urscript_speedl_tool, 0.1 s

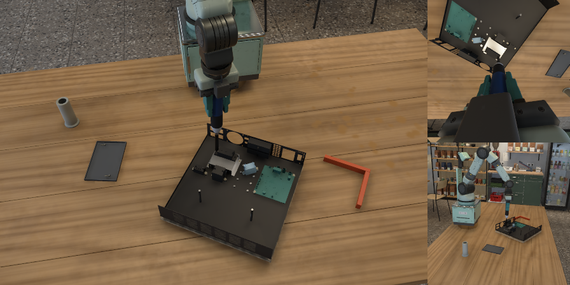R -8 664 674, -1 100 2, -94 -1 -34, 32. Camera 892, -2 76 64, 100 2 0

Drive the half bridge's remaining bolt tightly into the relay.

speedl(in_tool([0.005, 0.009, 0.001, -0.03, -0.01, -1.13]), a=5)
rq_move(253)
